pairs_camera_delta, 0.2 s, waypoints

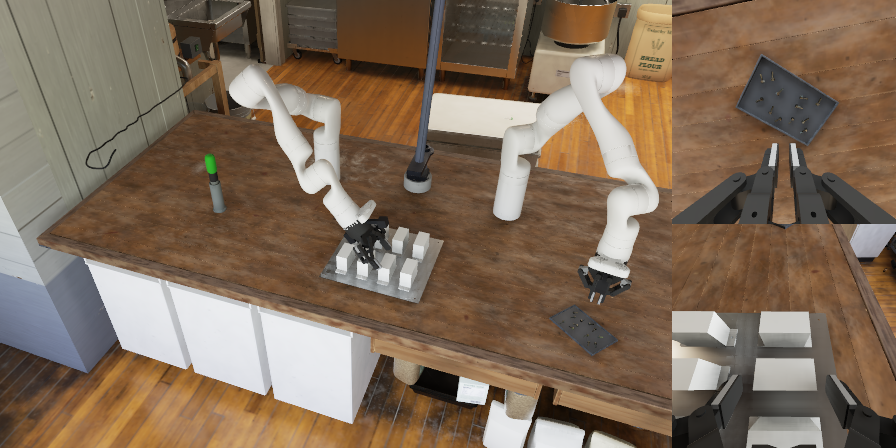R 137 94 1660, 61 74 28, -38 59 -72, 85. L 687 185 1475, 3 78 63, -86 -30 41, 11. Camera 1190, -3 -78 -62

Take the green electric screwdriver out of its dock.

R: position x=-30 y=-35 z=-6 rotation rx=+1.1 ry=+0.7 rz=+0.6 | L: position x=+0 y=+0 z=+0
